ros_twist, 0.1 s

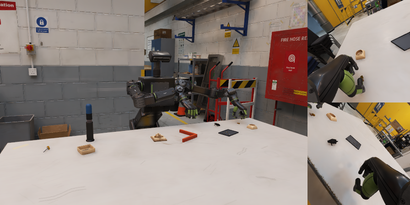R 487 87 55, 8 -2 -100, 93 36 7, 5, tips 18 32 107, 18 62 108, 6 43 74, -10 40 66, -22 39 60. L 534 461 35, 13 -18 -97, -91 -40 -5, 15, tips 17 -26 107, 17 -68 108, 6 -44 74, -10 -40 66, -21 -39 60. Base. Camera 1827 -686 468, -92 34 -19, 34 94 1

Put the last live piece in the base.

right_twist: {linear: {x: 0.000, y: 0.000, z: 0.000}, angular: {x: 0.00, y: 0.00, z: 0.00}}
right_gripper: {position: 0.005}
right_thumb: {thumb_x: 0.000, thumb_y: 0.000, thumb_z: 0.000}
right_index: {index_x: 0.000, index_y: 0.000, index_z: 0.000}
right_middle: {middle_x: 0.000, middle_y: 0.000, middle_z: 0.000}
right_ring: {ring_x: 0.000, ring_y: 0.000, ring_z: 0.000}
right_little: {little_x: 0.000, little_y: 0.000, little_z: 0.000}
left_twist: {linear: {x: -0.037, y: 0.048, z: 0.004}, angular: {x: 0.00, y: 0.00, z: 0.00}}
left_gripper: {position: 0.016}
left_thumb: {thumb_x: 0.000, thumb_y: 0.000, thumb_z: 0.000}
left_index: {index_x: 0.000, index_y: 0.000, index_z: 0.000}
left_middle: {middle_x: 0.000, middle_y: 0.000, middle_z: 0.000}
left_ring: {ring_x: 0.000, ring_y: 0.000, ring_z: 0.000}
left_little: {little_x: 0.000, little_y: 0.000, little_z: 0.000}
cmd_vel: {linear: {x: 0.000, y: 0.000}, angular: {z: 0.00}}
